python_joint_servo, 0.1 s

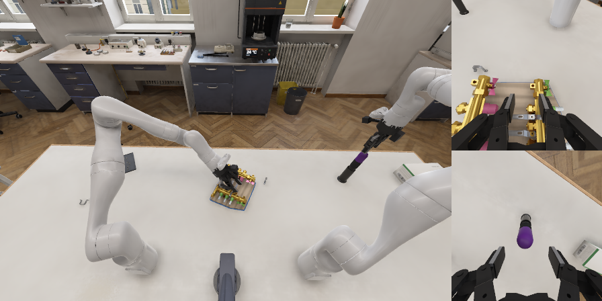R joints -58 36 -40 72 23 80 49, 479 -639 263, 0 0 -100, 50 -86 0, 71. L joints -15 66 -65 108 23 29 70, 370 -36 94, -29 -65 -70, -91 42 -1, 40. Camera -81 2 826, 68 2 -73, 3 -100 0
right.servo_j([-1.011, 0.637, -0.703, 1.256, 0.403, 1.388, 0.862])
right.gripper.move(0.071)
left.servo_j([-0.262, 1.156, -1.134, 1.883, 0.398, 0.510, 1.215])
left.gripper.move(0.040)

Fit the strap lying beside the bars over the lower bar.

left.servo_j([-0.157, 1.178, -1.124, 1.744, 0.381, 0.553, 1.192])
